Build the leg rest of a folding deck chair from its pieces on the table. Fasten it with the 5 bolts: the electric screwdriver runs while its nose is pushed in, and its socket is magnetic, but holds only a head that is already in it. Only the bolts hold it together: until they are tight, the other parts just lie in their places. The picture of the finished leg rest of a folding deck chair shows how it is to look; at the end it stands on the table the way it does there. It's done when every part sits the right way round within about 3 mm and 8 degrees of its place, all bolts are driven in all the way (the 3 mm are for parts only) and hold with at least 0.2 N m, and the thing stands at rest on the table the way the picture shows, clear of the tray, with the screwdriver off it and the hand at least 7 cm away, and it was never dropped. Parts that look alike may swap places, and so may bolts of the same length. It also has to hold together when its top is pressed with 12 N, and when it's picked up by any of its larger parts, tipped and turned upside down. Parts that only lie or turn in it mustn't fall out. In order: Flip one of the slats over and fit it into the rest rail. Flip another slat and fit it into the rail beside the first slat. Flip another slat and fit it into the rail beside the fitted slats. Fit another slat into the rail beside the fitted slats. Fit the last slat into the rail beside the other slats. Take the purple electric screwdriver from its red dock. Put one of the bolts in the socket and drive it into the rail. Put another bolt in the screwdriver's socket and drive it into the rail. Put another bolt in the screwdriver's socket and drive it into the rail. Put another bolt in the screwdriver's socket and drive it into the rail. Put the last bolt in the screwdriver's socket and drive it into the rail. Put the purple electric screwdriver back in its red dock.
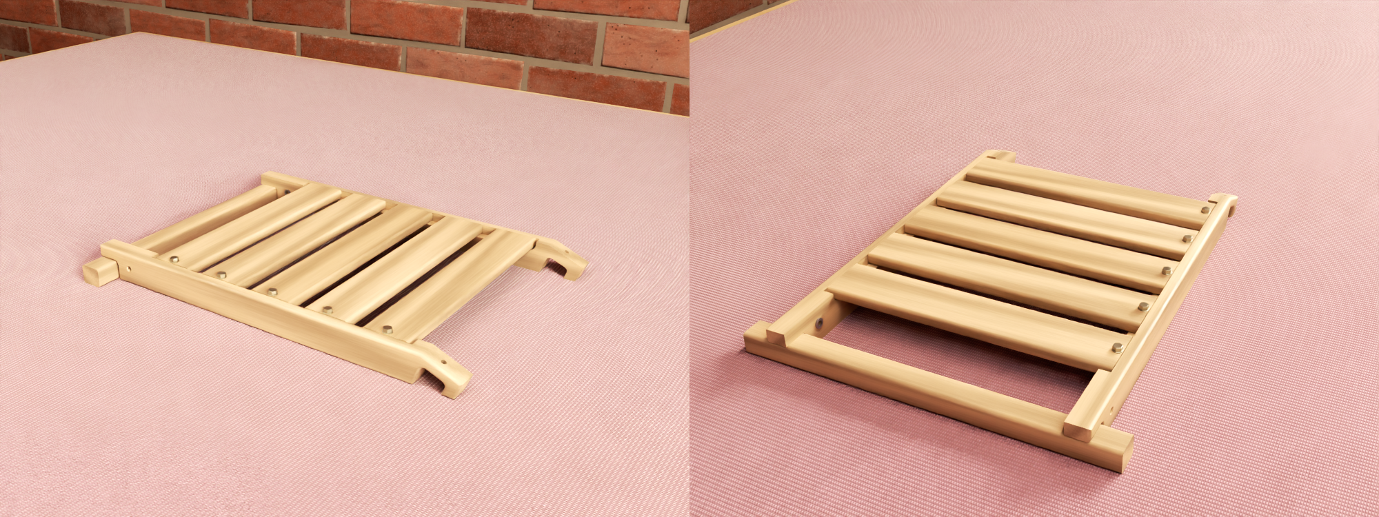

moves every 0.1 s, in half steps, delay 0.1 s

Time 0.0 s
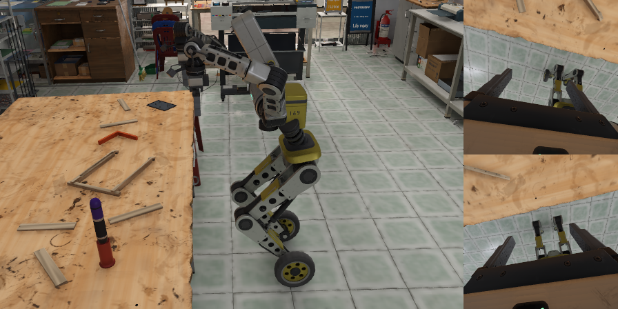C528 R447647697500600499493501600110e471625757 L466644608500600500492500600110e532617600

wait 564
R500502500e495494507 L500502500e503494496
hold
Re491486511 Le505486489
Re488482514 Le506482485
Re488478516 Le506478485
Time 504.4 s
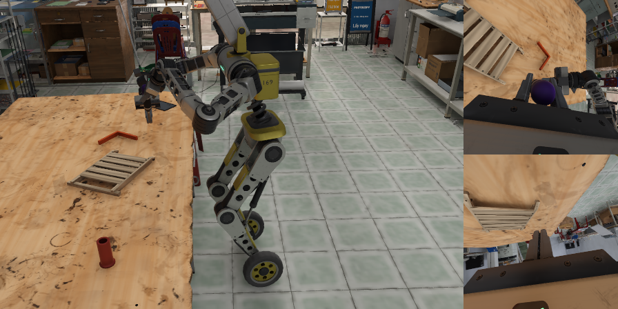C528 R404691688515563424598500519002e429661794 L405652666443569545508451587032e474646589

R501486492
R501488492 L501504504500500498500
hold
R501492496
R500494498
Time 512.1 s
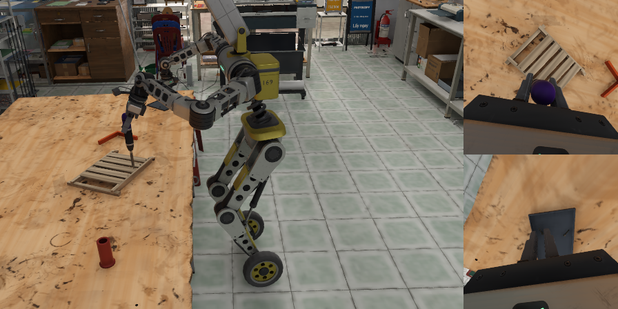C528 R405719826501600500446501416014e472636833 L390673630453588492482500598032e470643591

hold
hold
hold
hold
hold
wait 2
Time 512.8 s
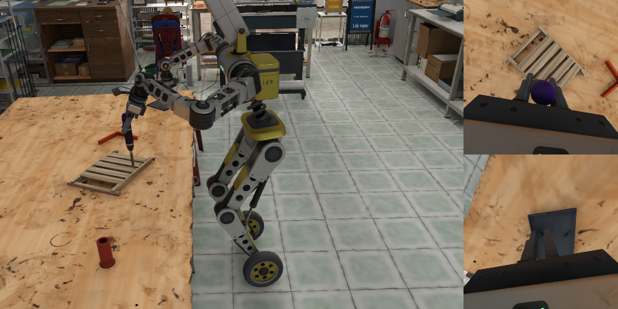C528 R405720826501600500446500416014e471637833 L390673630453588492482500598032e470643591

hold
hold
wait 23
L500500502
L501504504
L501506506
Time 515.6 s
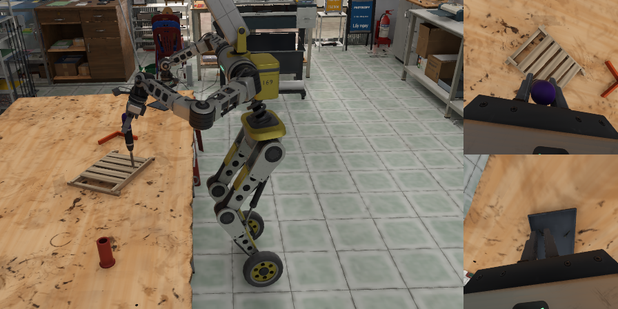C528 R405720826501600500446500416014e471637833 L390674630453588492482500598032e470643591

L503506504
L503506504
L502506502
L500506502
L500504500
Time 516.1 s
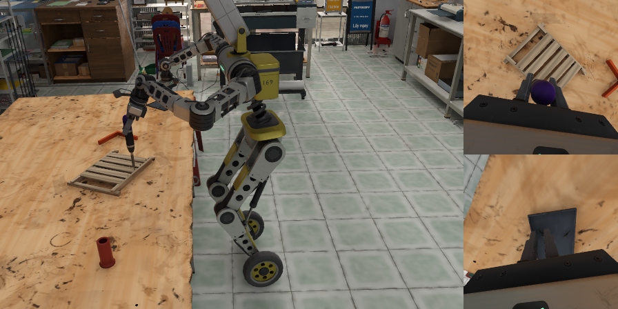C528 R405720826501600500446500416014e471637833 L391676631453588492482500598032e470644591

L500504500
L502502500
L502502500
hold
L500500500
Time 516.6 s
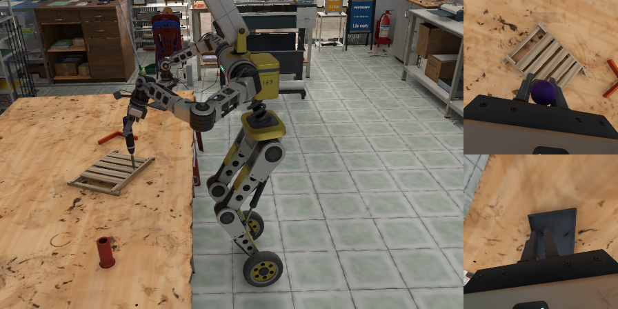C528 R405720826501600500446500416014e471637833 L391677631453588492482500598032e471645591

hold
hold
L500500502
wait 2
L502500500
hold
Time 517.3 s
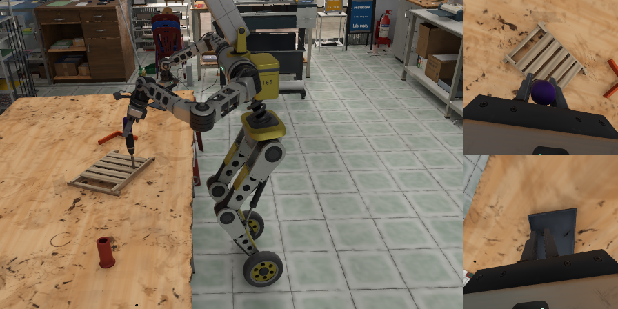C528 R405720826501600500446500416014e471637833 L390678631453588492482500598032e471645591

hold
L500500500
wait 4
L498502502
L496502503498500498500
L494504503497500496500
L494508503499500496500
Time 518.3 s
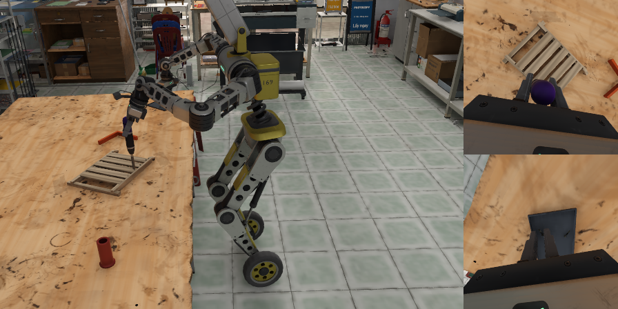C528 R405720826501600500446500416014e471637833 L390678632454588491482501598032e470645592

L494510503499500496500
L496510503
R500500500 L498512500500502498500
hold
hold
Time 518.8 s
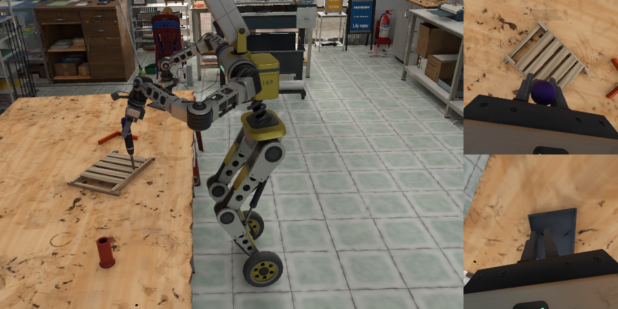C528 R405720826501600500446500416014e471637833 L389679632456589490483503599032e468645593

L500510500
L500510498
hold
hold
hold
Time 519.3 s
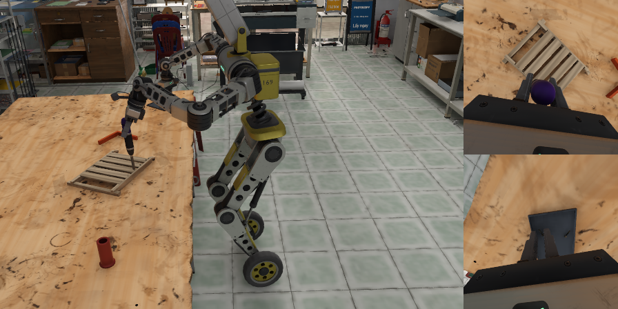C528 R406720826501600500446500416014e471637833 L389679632456589490483502599032e468645593

hold
hold
hold
hold
hold
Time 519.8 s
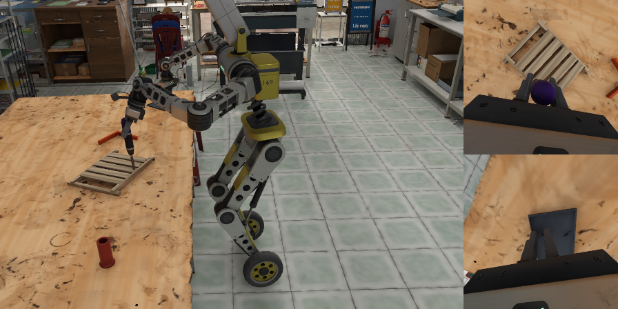C528 R406720826501600500446500416014e471637833 L389679632456589490483502599032e468645593

L498508498
hold
L498504498
L498500498
L498498498
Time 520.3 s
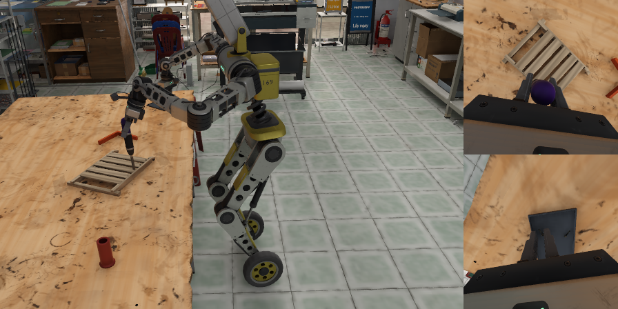C528 R406720826501600500446500416014e471637833 L389679632456590491483502599032e468645593

L500498500
L500498500
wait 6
L500502500
L498506500
L498510500
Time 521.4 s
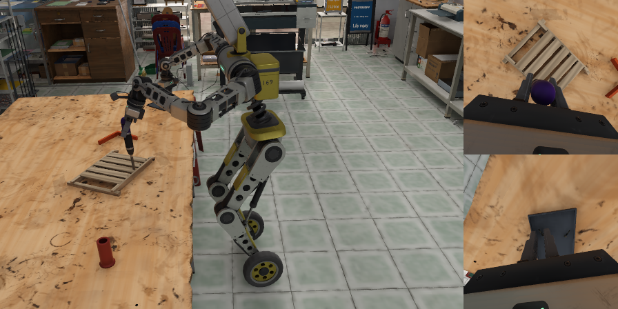C528 R405720826501600500446500416014e471637833 L389679632457590491483502599032e468645593

L498512500
L498510500
hold
L496508501
hold
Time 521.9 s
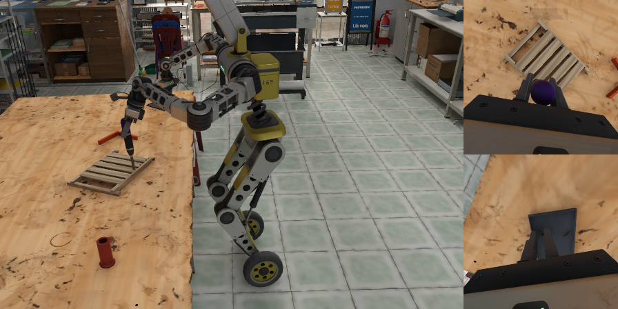C528 R406720826501600500446500416014e471637833 L389679632457590490483502599032e468645593

hold
hold
hold
Le501526504
L498508500
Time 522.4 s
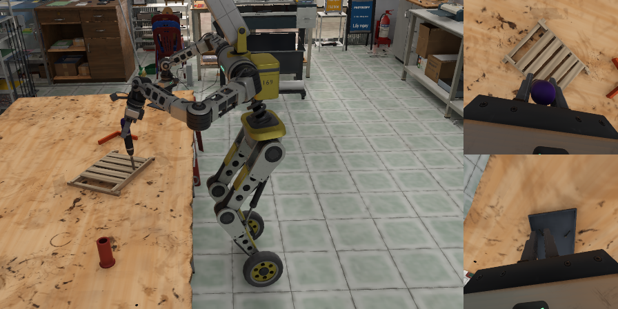C528 R406720826501600500446500416014e471637833 L389679632457590490483502599032e467645594

hold
hold
hold
hold
L498510500
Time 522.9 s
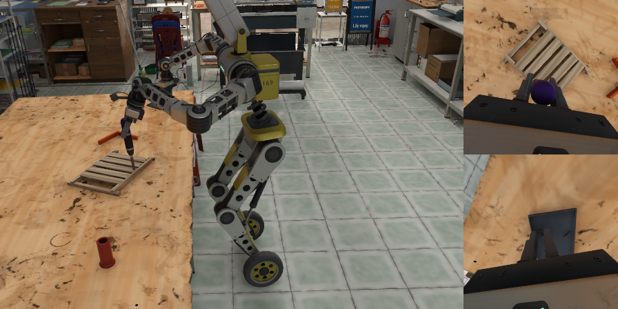C528 R406720826501600500446500416014e472637833 L389679632457590490483503599032e467648594

hold
hold
hold
hold
hold
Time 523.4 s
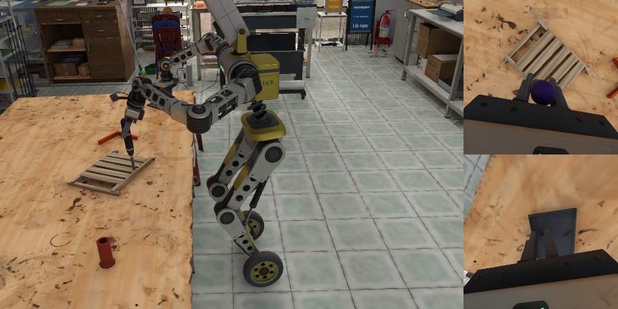C528 R406720826501600500446500416014e472637833 L389680632457590490483503599032e467648594

hold
hold
hold
hold
hold
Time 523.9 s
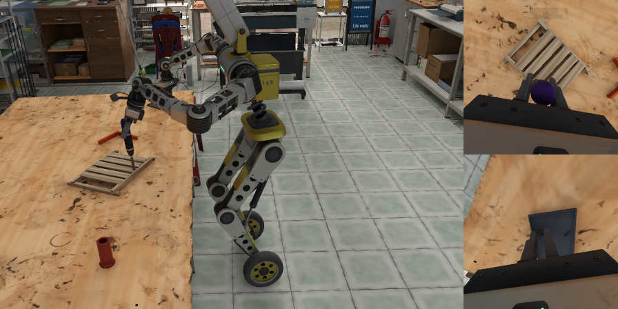C528 R406720826501600500446500416014e472637833 L389680632457590490483503599032e467648594

hold
hold
hold
hold
hold
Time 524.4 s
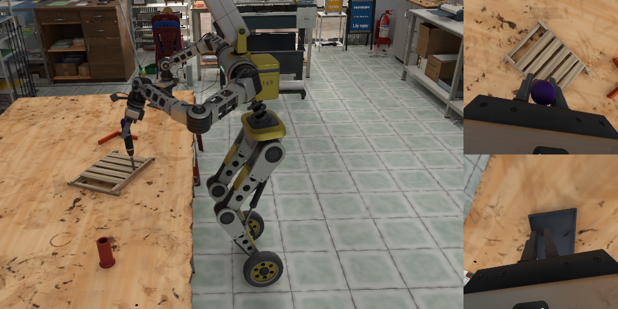C528 R406720826501600500446500416014e472637833 L389680632457590490483503599032e467648594

hold
hold
hold
hold
L498508498
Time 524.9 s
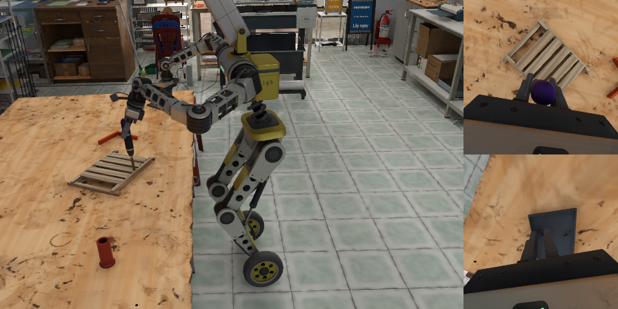C528 R406720826501600500446500416014e472637833 L389680632457590490483503599032e467648594

hold
R500502500
R500508500
R500514498502502500500
R498520498502504500500 L498508500
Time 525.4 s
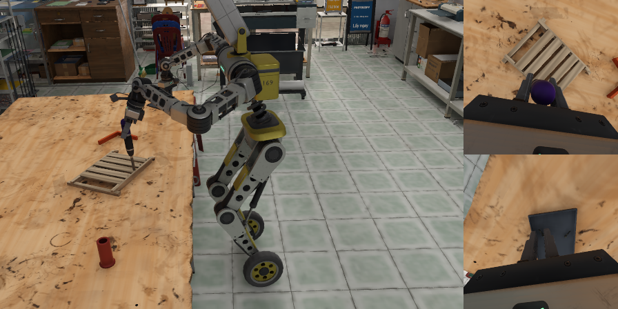C528 R406720826500600500446500416014e471637833 L389680632457590490483502598032e467648594

R498520498
R500518498
R500510498
R500506500
hold
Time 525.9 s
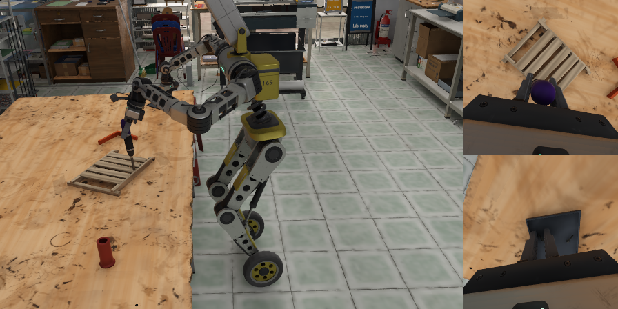C528 R405725825501600501444501417014e470639832 L389680632457590490483503599032e467648594

hold
R500502500500502500494
hold
R500502500500500500500
R500502500500500500497
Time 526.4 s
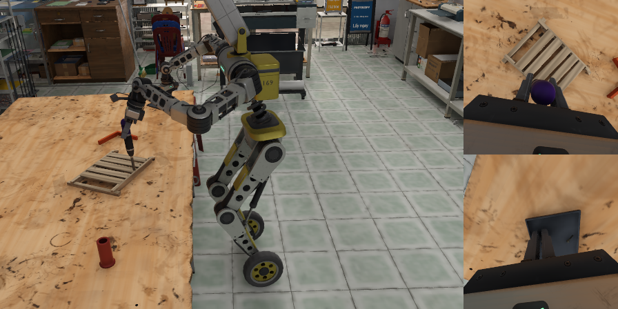C528 R405725825500600501444501417007e470639832 L389680632457590490483502599032e467648594

hold
hold
hold
R498502500500500500497
hold
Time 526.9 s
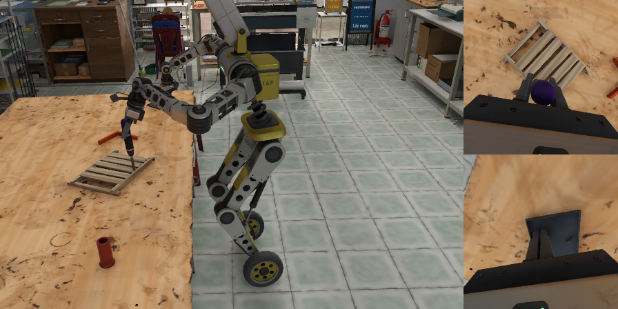C528 R406725825500600500444500417002e470639832 L389680632457590490483502599032e467648594

hold
R498502500500498500504
hold
hold
hold
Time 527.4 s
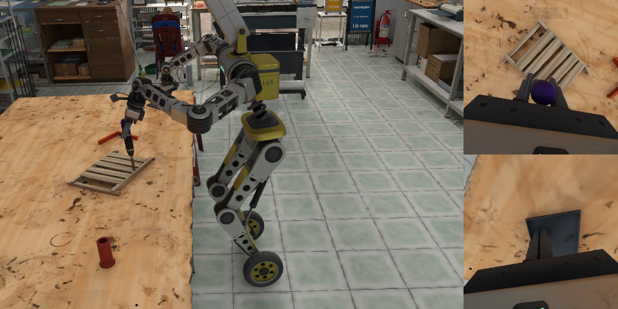C528 R405725825500600500444500417002e470639832 L389680632457590490483502599032e467648594

hold
hold
hold
hold
hold
R500502500
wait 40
L498504500
L498502498
R498496500 L501498494503500504500
R498488500 L504496487507500507500
R499478494500498500500 L511496478515500510500
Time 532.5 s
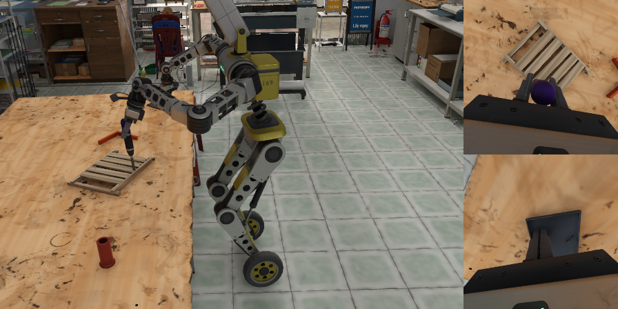C528 R405725825500600500444501417002e470639832 L389680631457590491483501599032e468648594

R500470486498494500500 L514496470520500514500
R498466470494484501500 L518496465524500515500
R497466450490474499500 L517498463524500517500
R497470428486464500500 L519502461526498517500
R496474410480454501500 L519506461526498517500
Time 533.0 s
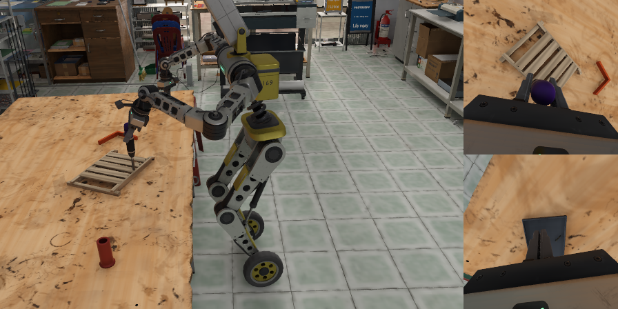C528 R405716817501600495457496410002e471637833 L393680623445583511485477596032e488651583

R499478397478446503500 L520508465526500515500
R499482389476442505500e477504493 L520506469524500513500
R499484387475442507500 L517504476517500510500
R497484387475442509500 L512504484511500507500
R495484388473442512500 L505502493
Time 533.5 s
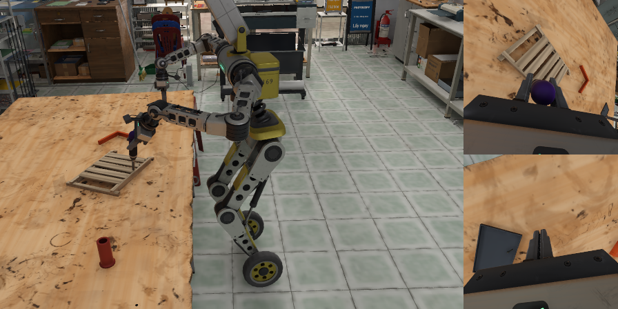C528 R405711788504597476508475403002e465639830 L398682614436572527488456589032e503648579

R496480390474444514500e464514485 L502494498502500502500
R498478391474446518500 L500484502
R500478391472446520500 L500474502
R501480387472446520500 L501462510
R499480385471448524500 L503454524500502500500
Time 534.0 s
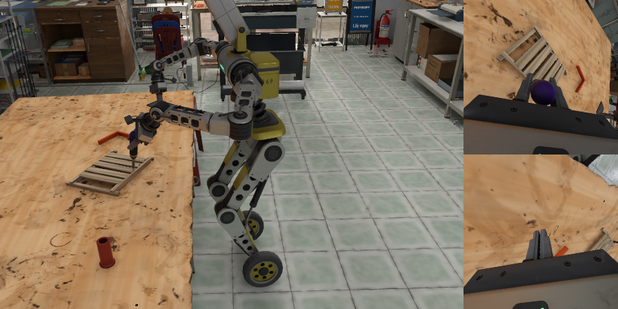C528 R404706761507590458554461426002e457643827 L398679614435571528489455588032e503648579

R497480385471450526500e456522470 L506450542502506500500
R497480387471450528500 L508448558502508500500
R495480388470452530500 L508452578502510500500
R497480389470454532500 L510456593502510502500
R498482391470456534500 L512460603504512501500
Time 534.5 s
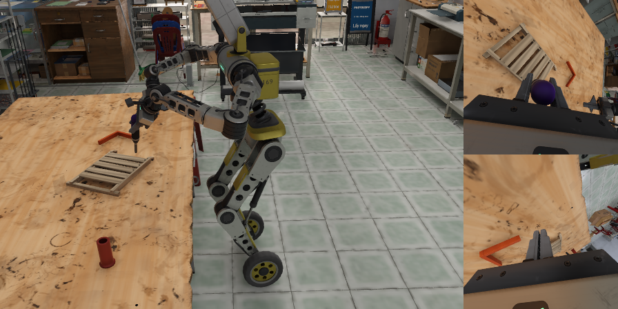C528 R403700730511579439589465471002e445650817 L400667627437571532493454589032e497647580

R498484393470458534500 L512460605504514499500
R499486399472464532500 L512462603502514500500
R502486409477472527500 L513462599502512502500e439492524
R504488423483480520500e474516457 L514468587504510501500
R505490435488486516500 L511474569504508501500
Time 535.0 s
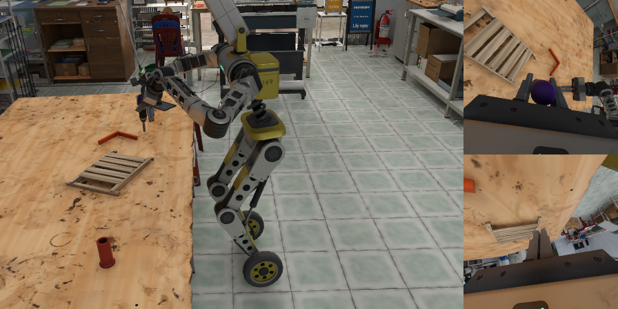C528 R403696703515565426599491512002e435660803 L403657654441570540503453588032e482647585

R505496449493492509500 L506482548502506500500
R505500463497496504500 L504486530500504500500
R505500477 L502492514
R506500485
L502498500
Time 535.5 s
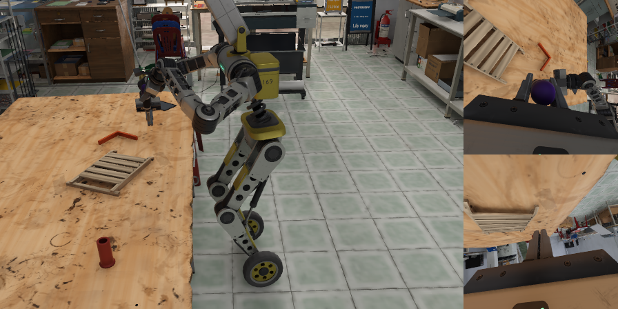C528 R404695689515561423598500520002e430662795 L405652666443569543508452587032e474646590

L500498500
hold
hold
hold
R500500500
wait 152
R500498500
R498494498
